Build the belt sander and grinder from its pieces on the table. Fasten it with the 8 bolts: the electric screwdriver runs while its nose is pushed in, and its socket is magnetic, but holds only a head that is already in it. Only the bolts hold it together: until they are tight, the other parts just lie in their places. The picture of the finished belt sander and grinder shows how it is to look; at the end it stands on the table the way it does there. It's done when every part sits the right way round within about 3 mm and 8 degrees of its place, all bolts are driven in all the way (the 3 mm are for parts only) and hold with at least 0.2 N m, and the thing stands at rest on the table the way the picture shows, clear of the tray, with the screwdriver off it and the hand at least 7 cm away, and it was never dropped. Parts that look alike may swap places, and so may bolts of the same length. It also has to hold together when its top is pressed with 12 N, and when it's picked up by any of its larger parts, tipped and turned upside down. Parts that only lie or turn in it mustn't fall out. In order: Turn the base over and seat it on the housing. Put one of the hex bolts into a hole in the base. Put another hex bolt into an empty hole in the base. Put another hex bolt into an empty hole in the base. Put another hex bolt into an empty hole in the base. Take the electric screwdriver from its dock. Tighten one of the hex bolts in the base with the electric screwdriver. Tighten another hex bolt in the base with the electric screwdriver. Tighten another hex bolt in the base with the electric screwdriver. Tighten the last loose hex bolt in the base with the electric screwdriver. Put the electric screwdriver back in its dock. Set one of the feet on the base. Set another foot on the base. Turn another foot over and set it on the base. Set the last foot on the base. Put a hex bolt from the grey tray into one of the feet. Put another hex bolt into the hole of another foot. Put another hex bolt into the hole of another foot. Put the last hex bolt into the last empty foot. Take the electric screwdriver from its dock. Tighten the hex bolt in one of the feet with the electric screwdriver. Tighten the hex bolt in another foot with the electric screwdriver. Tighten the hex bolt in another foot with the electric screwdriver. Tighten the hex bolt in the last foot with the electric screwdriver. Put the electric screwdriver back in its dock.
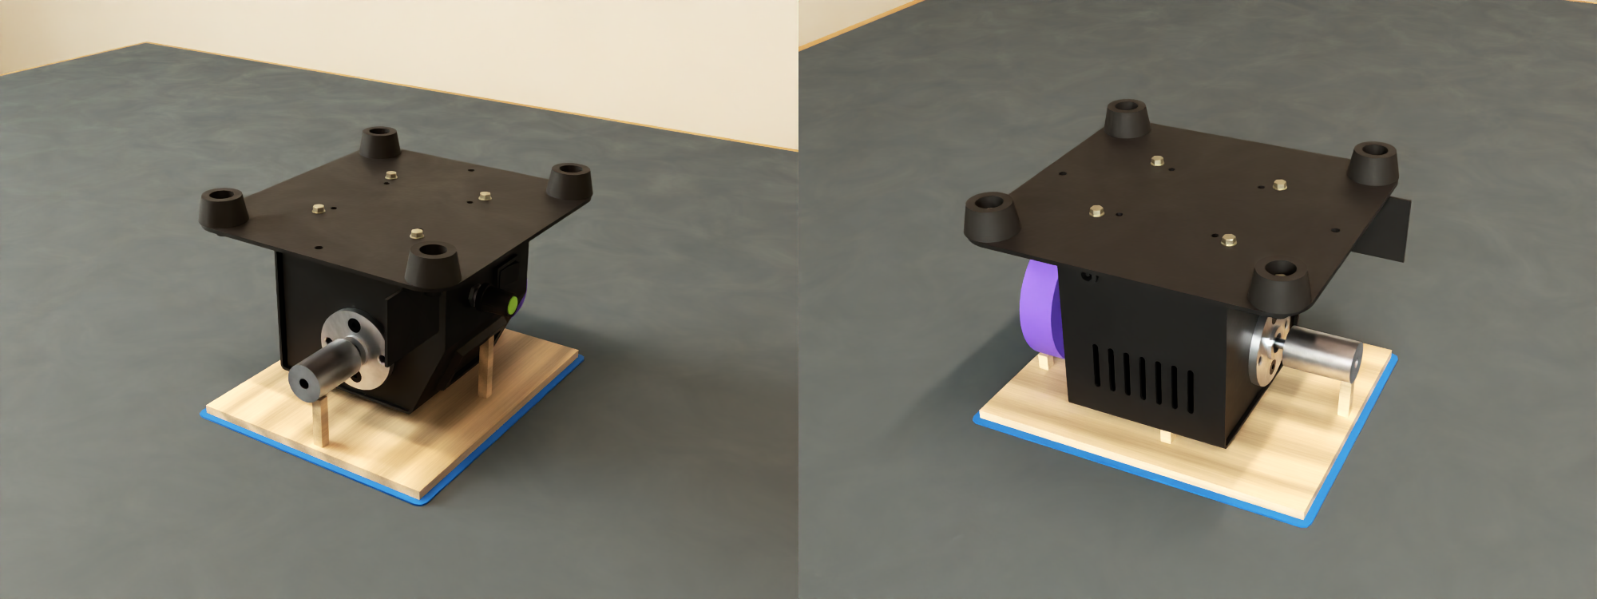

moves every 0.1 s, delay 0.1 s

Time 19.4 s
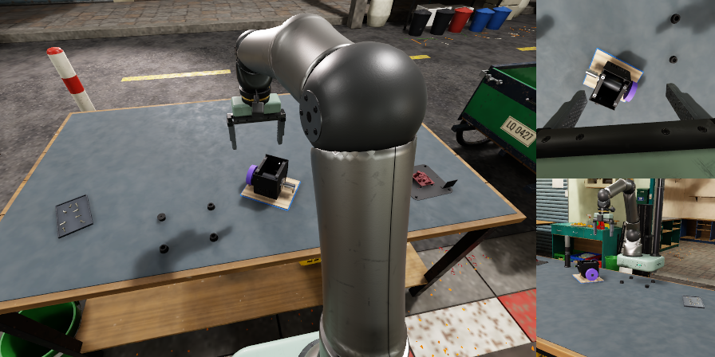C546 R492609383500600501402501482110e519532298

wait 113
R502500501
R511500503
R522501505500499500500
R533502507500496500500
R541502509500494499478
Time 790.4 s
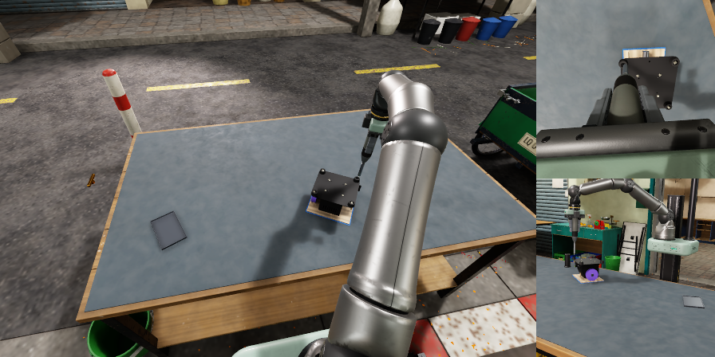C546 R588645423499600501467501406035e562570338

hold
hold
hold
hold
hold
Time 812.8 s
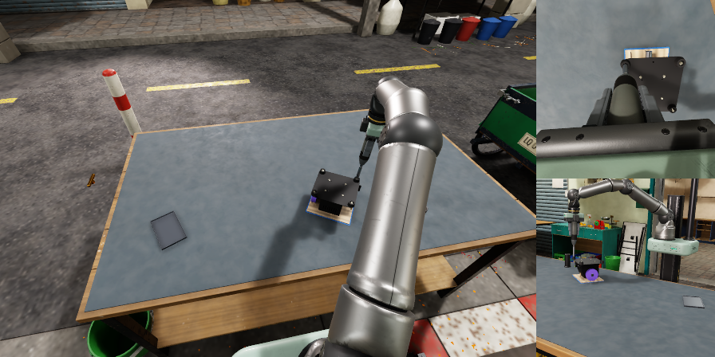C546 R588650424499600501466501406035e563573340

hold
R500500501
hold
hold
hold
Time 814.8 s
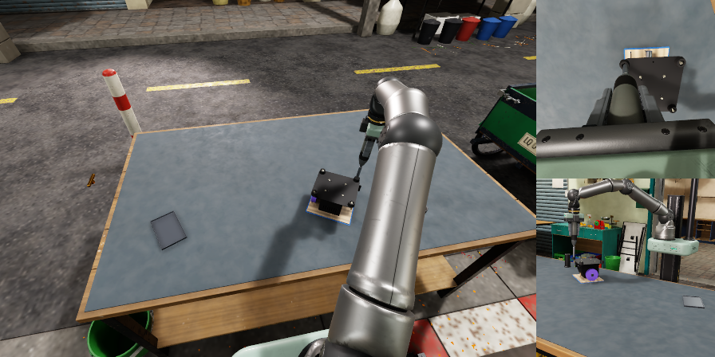C546 R588650425499600501466501406035e563573340

hold
hold
hold
hold
hold
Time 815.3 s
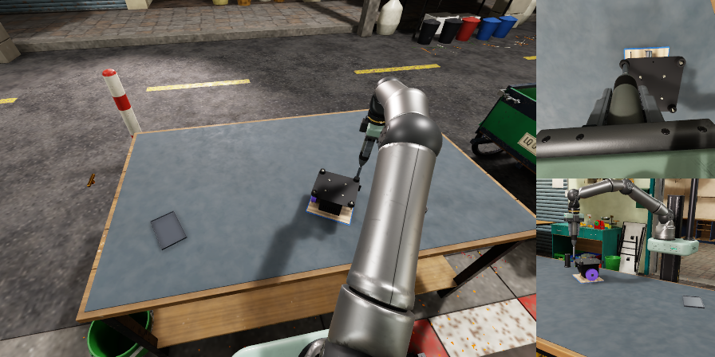C546 R588650425499600501466501406035e563573340

hold
hold
hold
hold
R500499499
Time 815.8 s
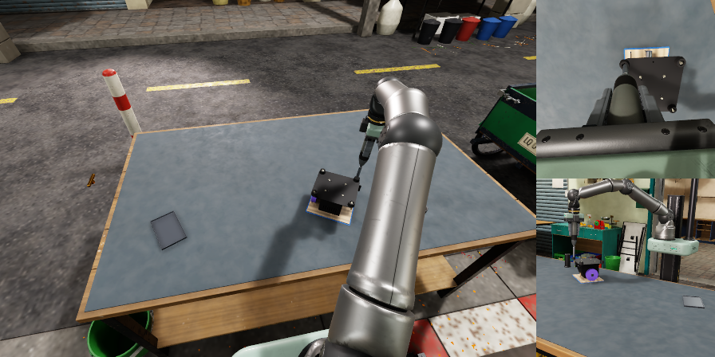C546 R588650425499600501466501406035e563573340

hold
R500498499
R500499498
R500499498
hold
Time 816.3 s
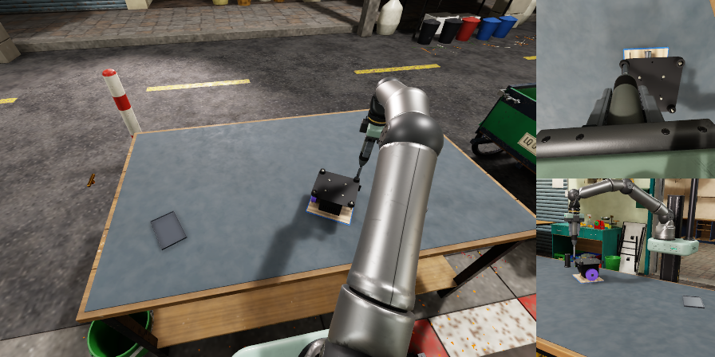C546 R588650424499600501467501406035e563573339

R500498499
R500499498
R500499498
R500499498
hold
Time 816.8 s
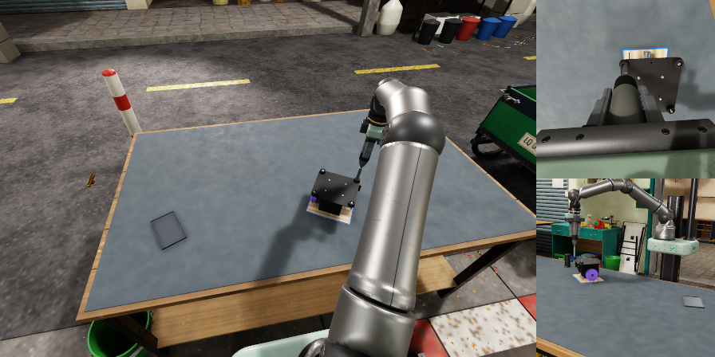C546 R588650423499600501467501406035e563572339

hold
hold
hold
hold
hold
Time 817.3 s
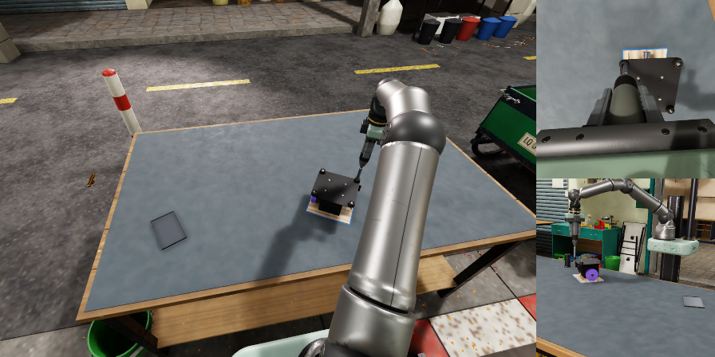C546 R588650423499600501466501406035e563572339

hold
hold
hold
hold
hold
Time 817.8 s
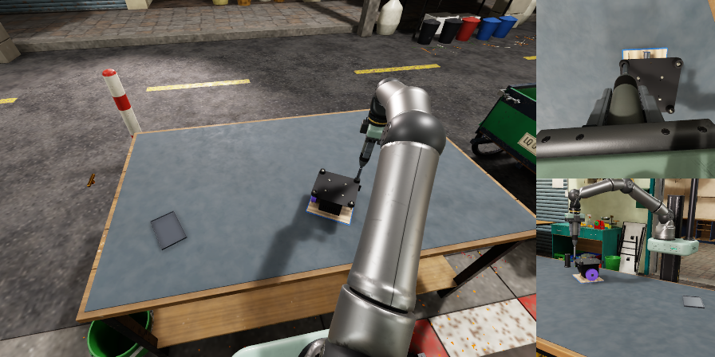C546 R588650423499600501466501406035e563572339

hold
hold
hold
hold
hold
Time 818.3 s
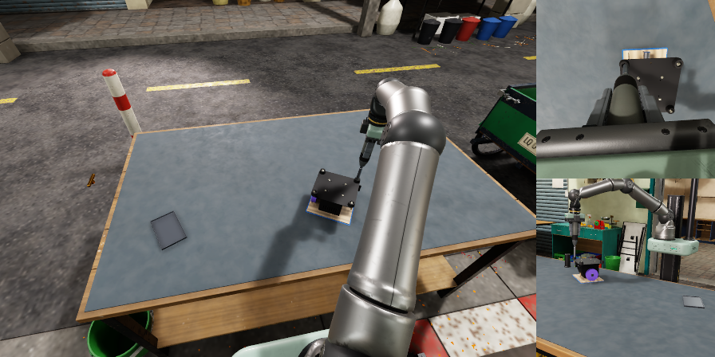C546 R588650423499600501466501406035e563572339

hold
hold
hold
hold
hold
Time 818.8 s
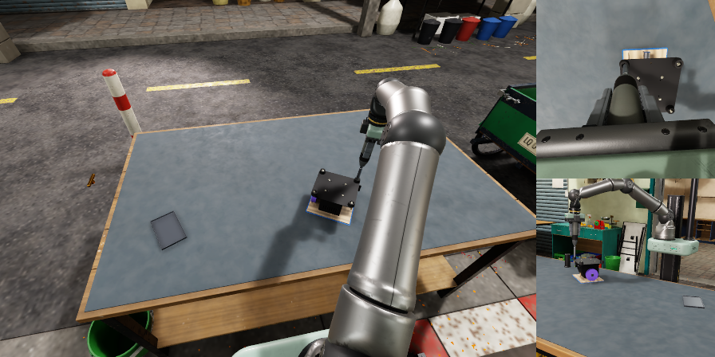C546 R588650423499600501466501406035e563572339

hold
hold
hold
hold
hold
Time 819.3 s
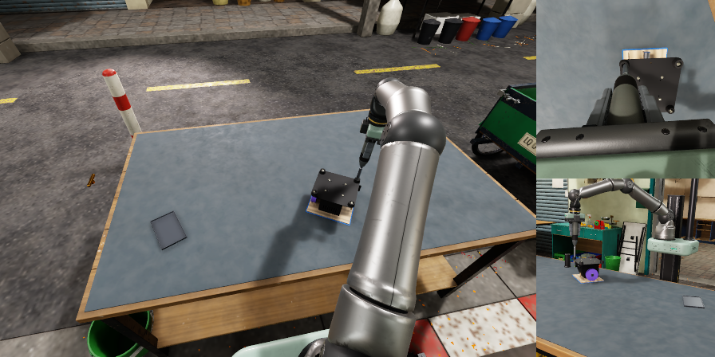C546 R588650423499600501466501406035e563572339

hold
hold
hold
hold
R501500500
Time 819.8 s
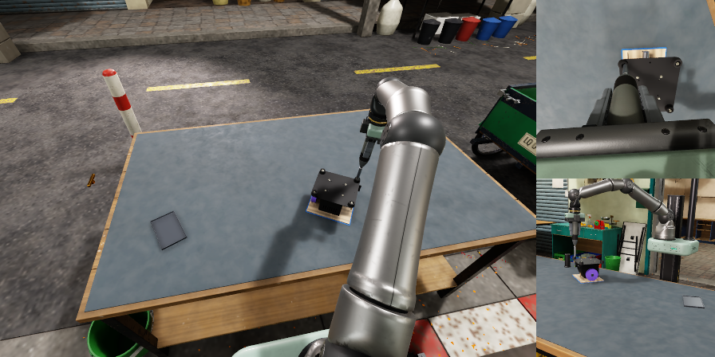C546 R588650423499600501466500406035e563572339

hold
hold
hold
hold
hold
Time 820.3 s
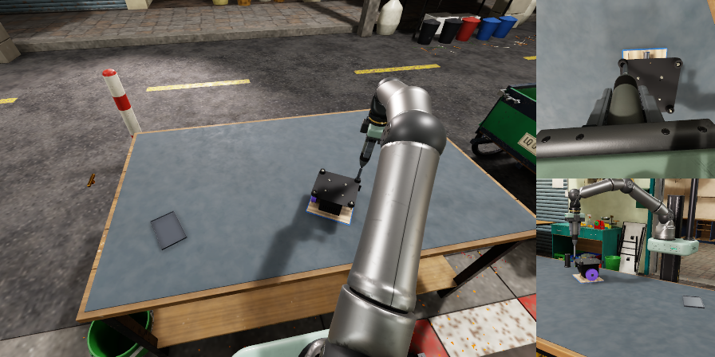C546 R588650423500600501466501406035e563571339

hold
hold
hold
hold
hold
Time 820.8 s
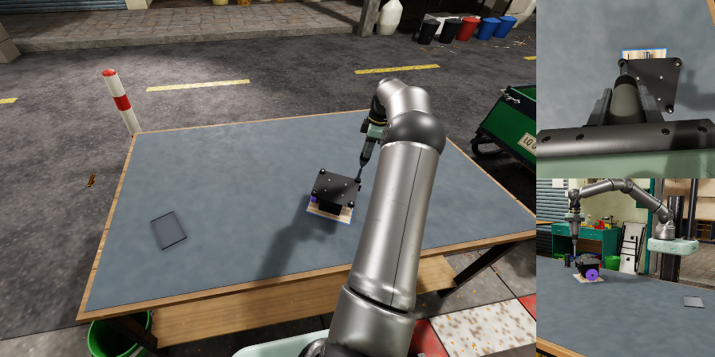C546 R588650423499600501466500406035e563572339

hold
hold
hold
R500501501
hold
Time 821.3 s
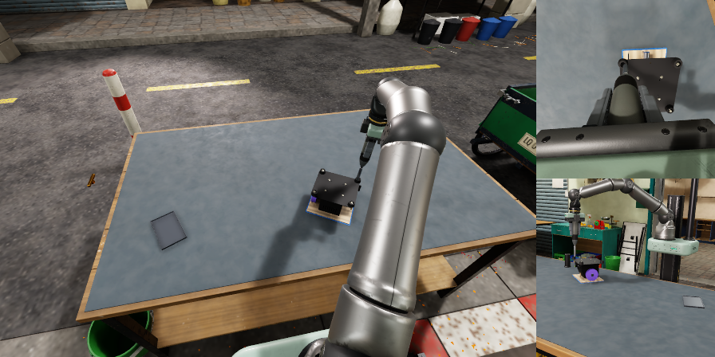C546 R588650423500600501466501406035e563571339

R500500501
hold
hold
hold
hold
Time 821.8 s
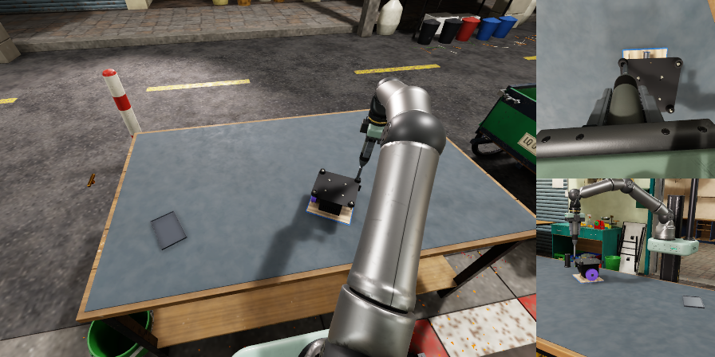C546 R588650423500600501466501406035e563571339

hold
hold
hold
hold
hold
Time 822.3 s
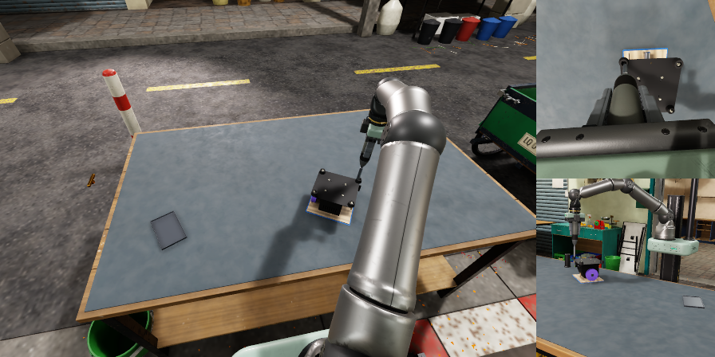C546 R588650423500600501466501406035e563572339

hold
hold
hold
hold
hold
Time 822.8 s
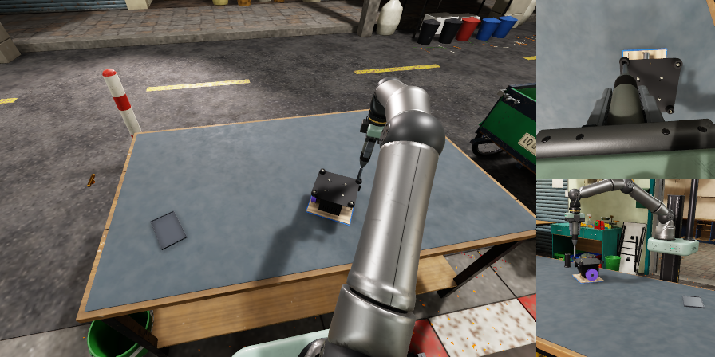C546 R588650423500600501466501406035e562572339

R500502500
R500501500
hold
hold
R499501500
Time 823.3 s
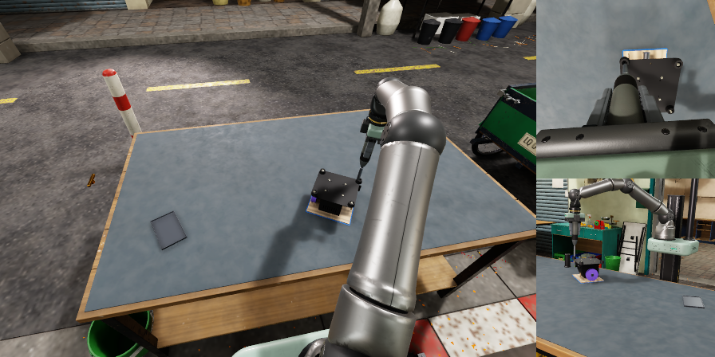C546 R588650423500600501467501406035e563571339

hold
hold
R500500500
hold
hold
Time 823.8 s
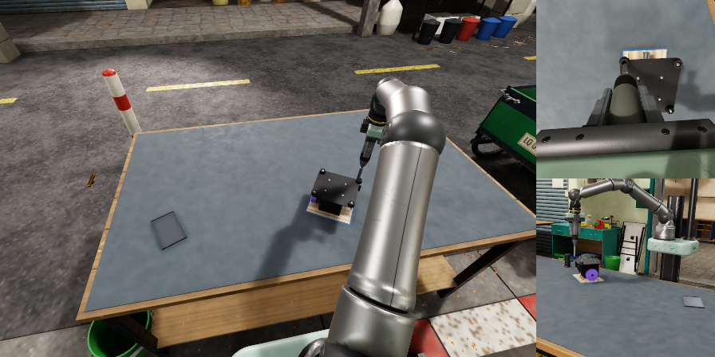C546 R588650423500600501467501406035e563571339

hold
hold
hold
hold
hold
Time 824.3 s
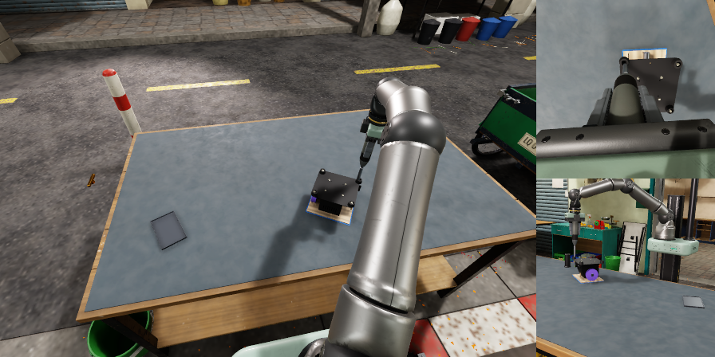C546 R588650423500600501467501406035e563571339

hold
hold
hold
hold
hold
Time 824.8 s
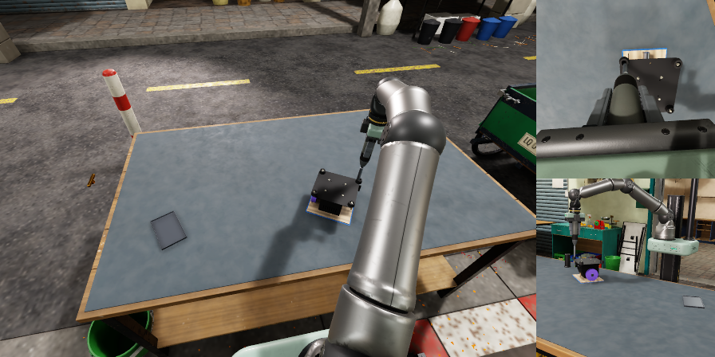C546 R588650423500600500466500406035e563572339

hold
hold
hold
hold
hold
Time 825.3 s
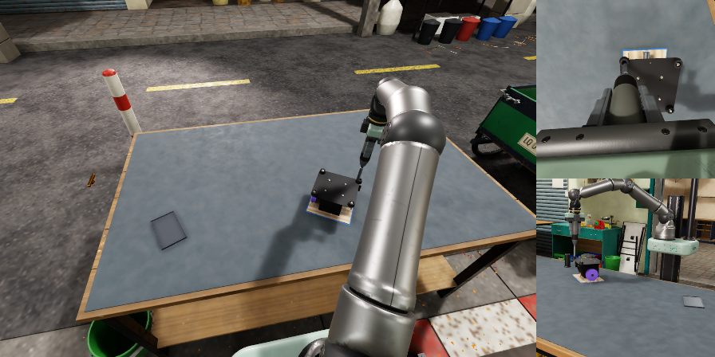C546 R588649423500600501466501406035e563571339

hold
hold
hold
hold
hold
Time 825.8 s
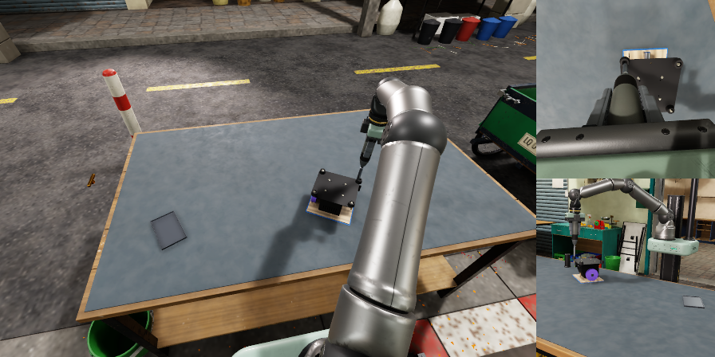C546 R588649423500600501466501406035e563571339

hold
hold
hold
R500502501
R500501500
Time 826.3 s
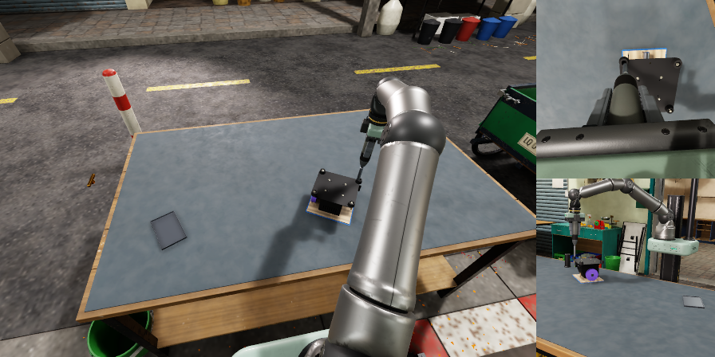C546 R588650423499600501466501406035e563572339

hold
R500501500
hold
hold
R500502500
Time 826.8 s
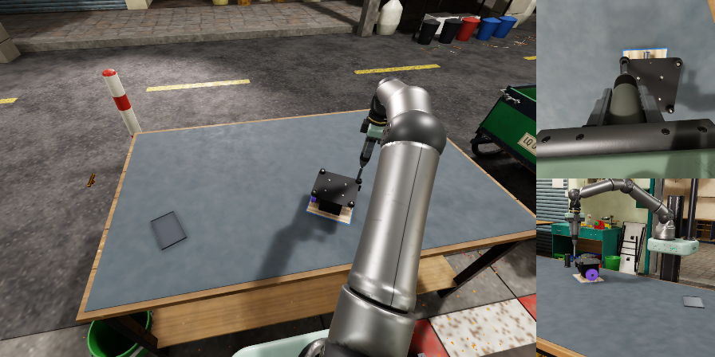C546 R588650423500600501467501406035e563571339

R500501500
hold
hold
hold
hold
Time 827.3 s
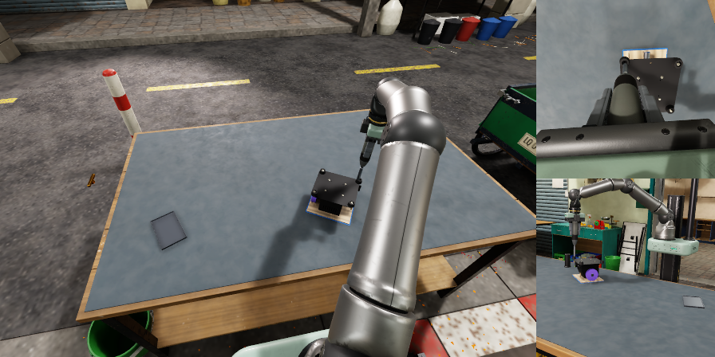C546 R588649423500600501467501406035e563571339

hold
hold
hold
hold
hold
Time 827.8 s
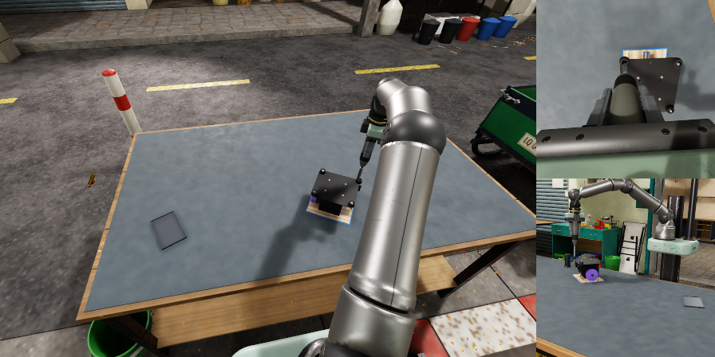C546 R588649423499600501467501406035e563572339

hold
hold
hold
hold
hold
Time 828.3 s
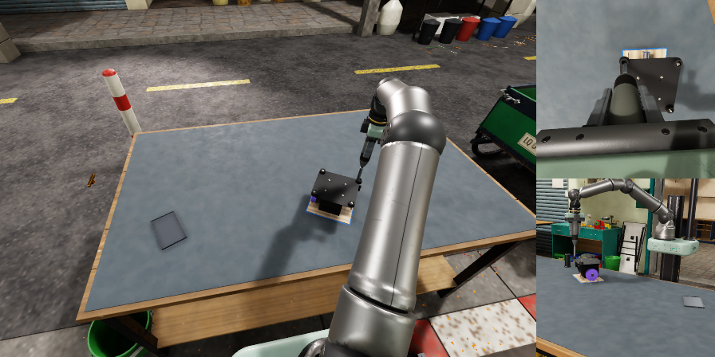C546 R588650423500600501467501406035e563571339

hold
hold
hold
hold
hold
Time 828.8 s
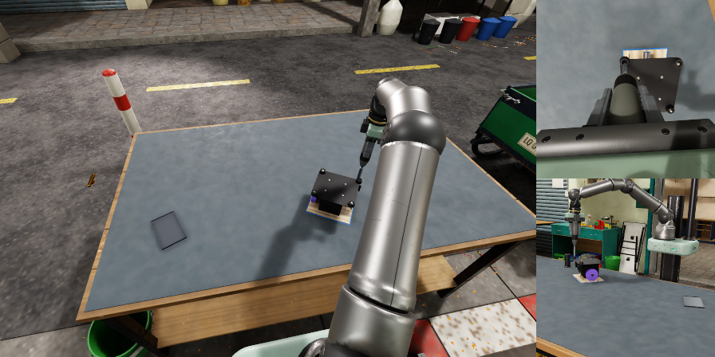C546 R588650423500600501467501406035e563571339

hold
hold
hold
hold
hold
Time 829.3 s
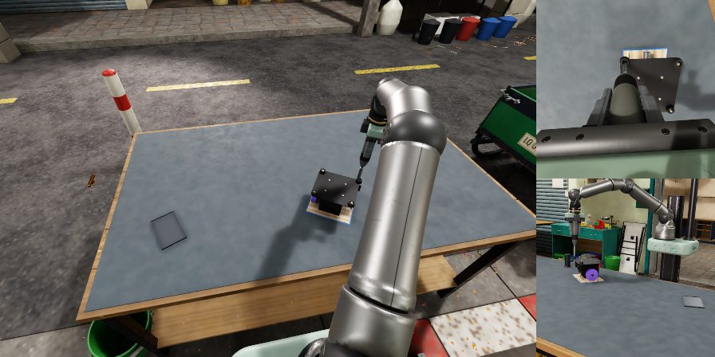C546 R588650423500600501466501406035e563571339

hold
hold
hold
hold
hold
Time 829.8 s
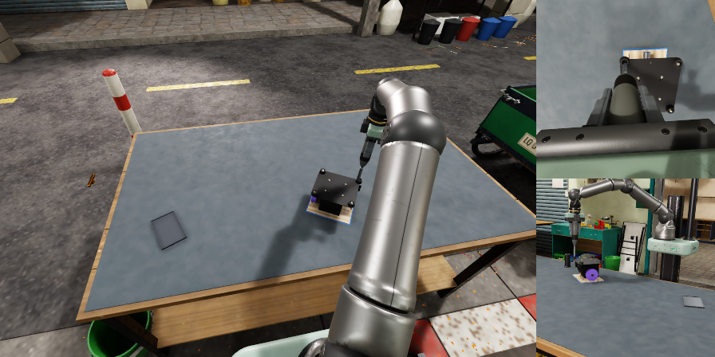C546 R588650423500600502467501406035e563571339

hold
hold
hold
hold
hold
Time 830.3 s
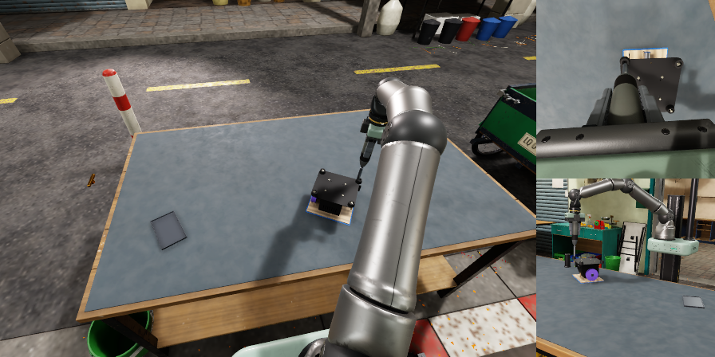C546 R588649423500600502467501406035e563571338

hold
hold
hold
hold
hold
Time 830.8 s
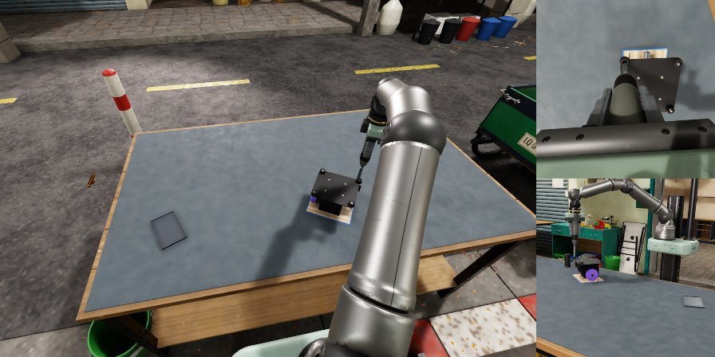C546 R588649423500600501467501406035e563571339

hold
R500501500
hold
hold
hold
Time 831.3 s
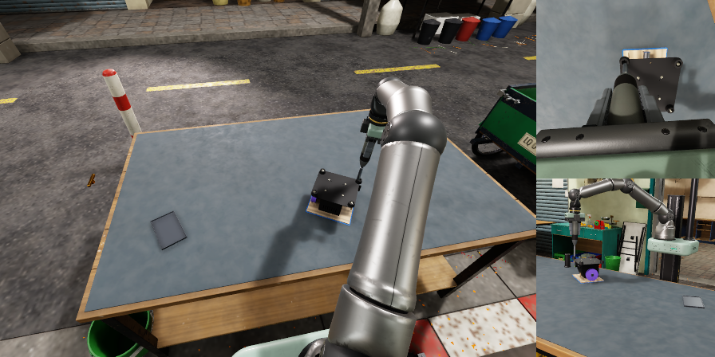C546 R588649423500600501467501406035e563571339

hold
hold
hold
hold
hold
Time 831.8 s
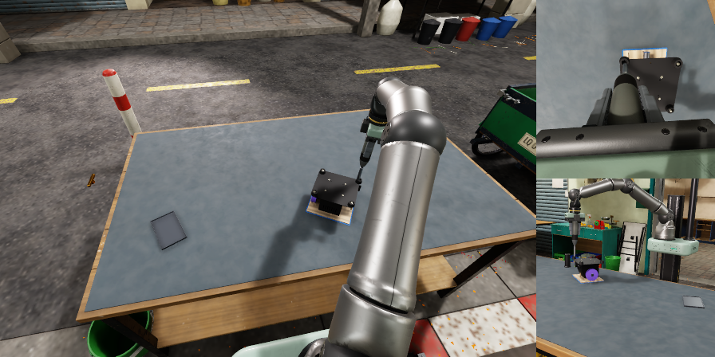C546 R588649423500600501467501406035e563571339

hold
hold
hold
R500502500
R500502500
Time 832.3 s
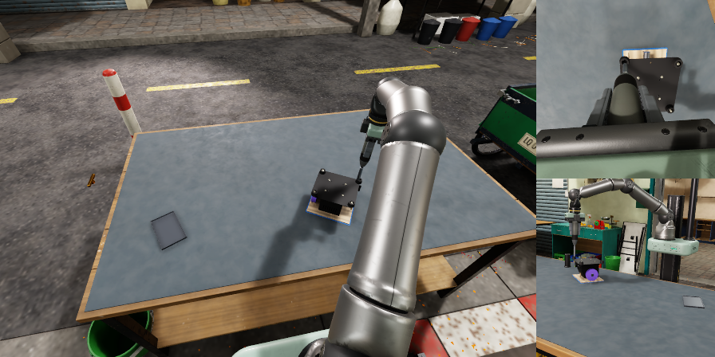C546 R588649423499600501467501406035e563572339

R500501500
hold
hold
hold
hold
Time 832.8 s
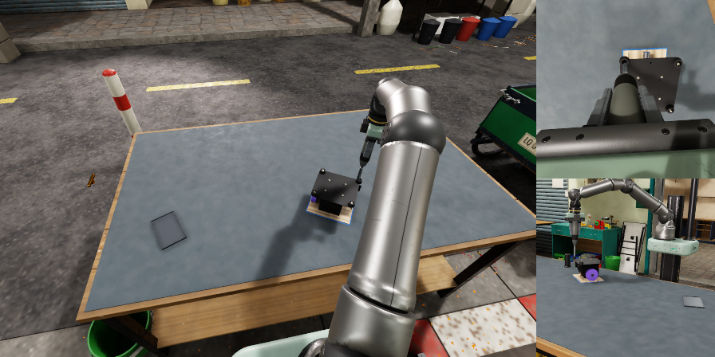C546 R588649423500600501467501406035e563571339

hold
R500502500
R500502500
hold
hold
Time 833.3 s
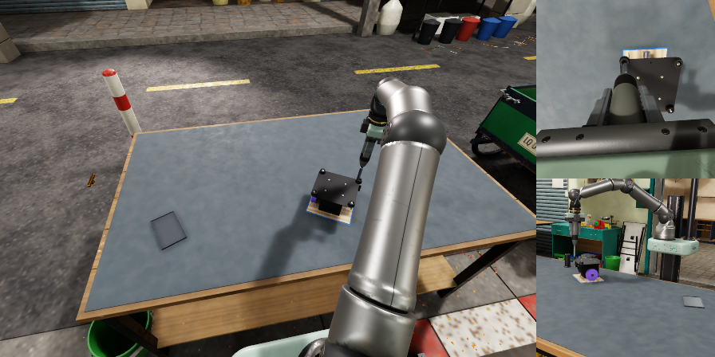C546 R588649423499600502467501406035e563571339

hold
hold
hold
hold
hold
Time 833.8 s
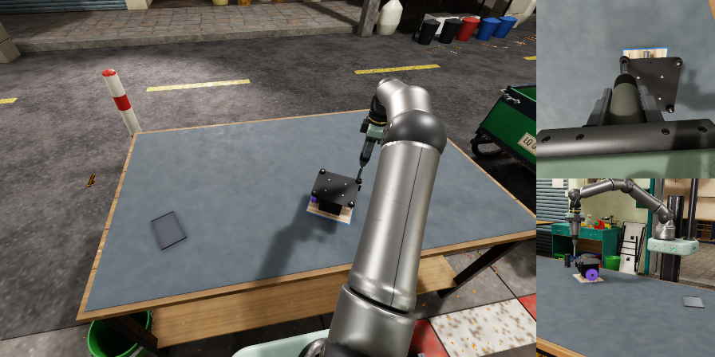C546 R588649423500600501467501406035e563571339

hold
hold
hold
hold
R500500500
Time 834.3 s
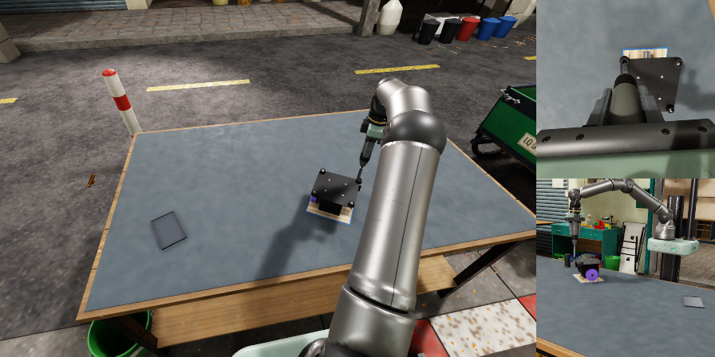C546 R588649423500600501467501406035e563571339

R500499500
R501499500
R501497500
R500497500
R500496500
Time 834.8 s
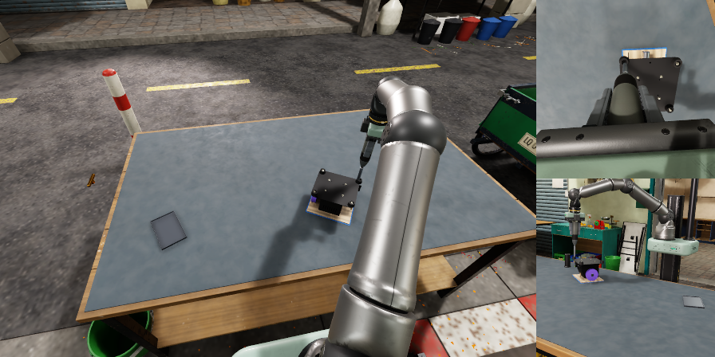C546 R588649423499600501466501406035e563571338

hold
hold
hold
hold
hold
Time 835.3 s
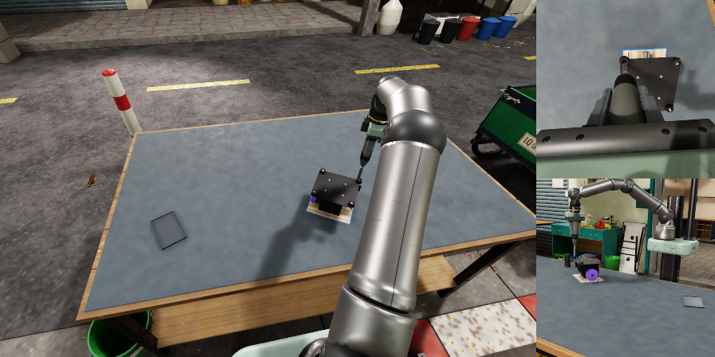C546 R588648423499600501467501406035e563571338

hold
hold
hold
hold
hold
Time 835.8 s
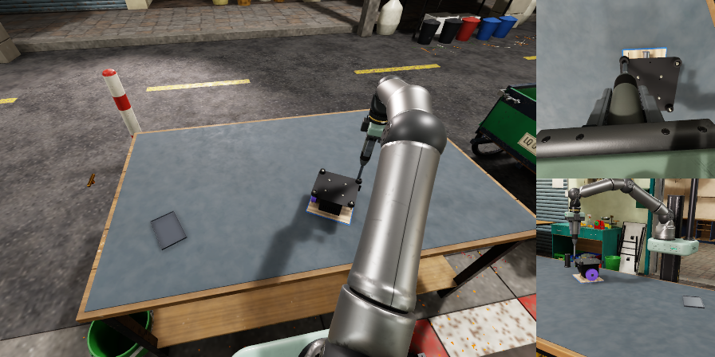C546 R588648423499600501466501406035e563571338

hold
hold
hold
hold
hold
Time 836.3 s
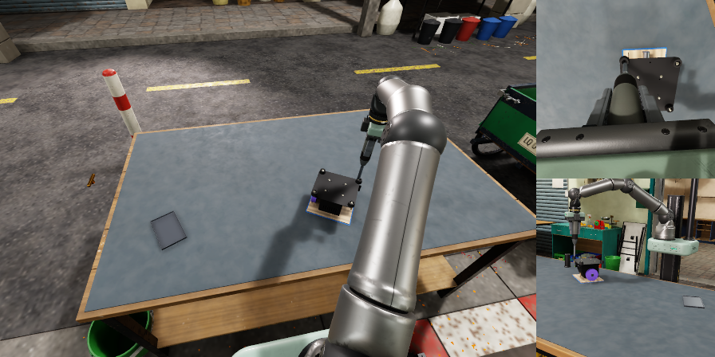C546 R588648423499600501466501406035e563571338

hold
hold
hold
hold
hold
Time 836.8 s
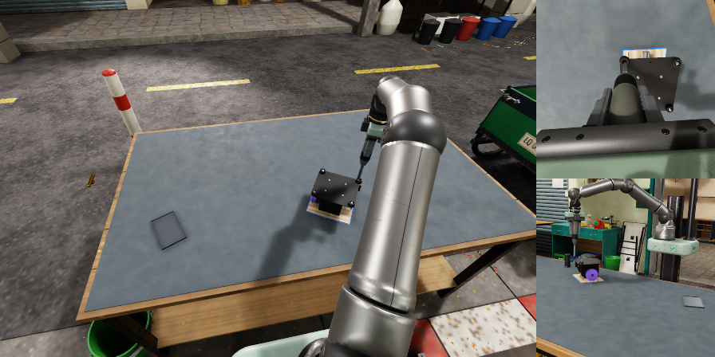C546 R588648423499600501466501406035e563571338

hold
hold
hold
hold
hold
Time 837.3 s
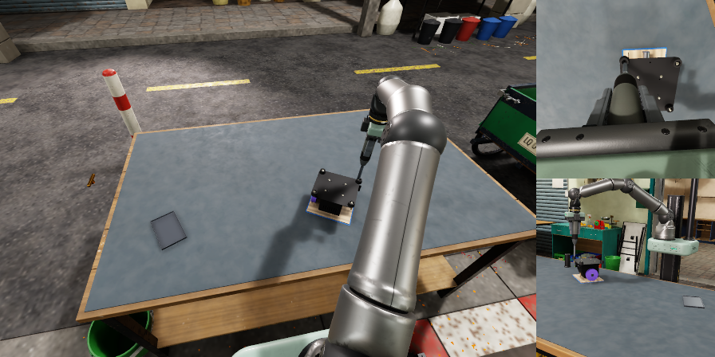C546 R588648423499600501466501406035e563571338

hold
hold
hold
hold
hold
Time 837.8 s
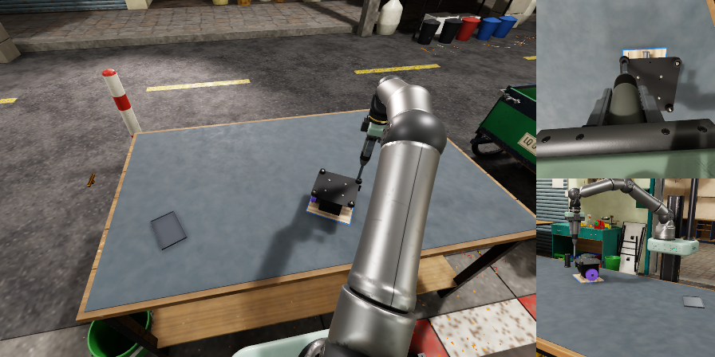C546 R588648423499600501466501406035e563571338

hold
hold
hold
hold
hold
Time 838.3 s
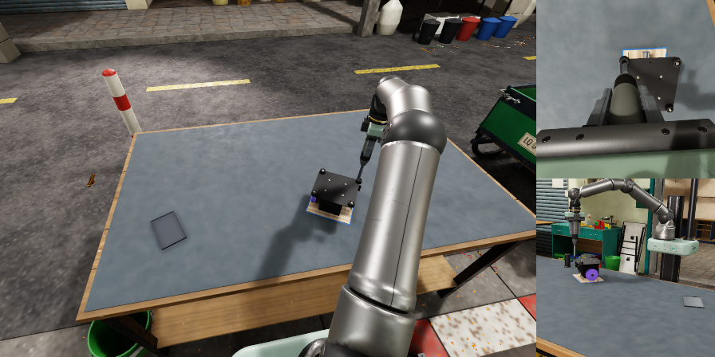C546 R588648423499600501466501406035e563571338

hold
hold
hold
hold
hold
